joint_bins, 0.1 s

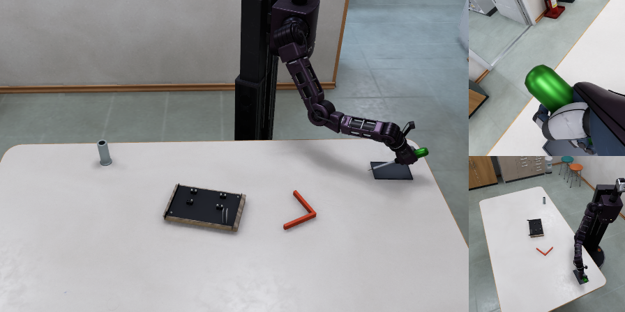R joints 34 19 -3 65 42 -67 57, 623 -200 78, 17 80 -57, 68 -51 -52, 0, tips 29 54 86, 17 31 57, 5 30 57, -8 26 54, -18 26 51. Torso joints 687. Base. Camera 568 -1790 1328, -30 69 -66, 91 41 1

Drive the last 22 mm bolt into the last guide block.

112 135 134 154 129 126 148 0 128 128 128 128 128 128 128 128 128 128 128 128 128 128 128 128 128 128 128
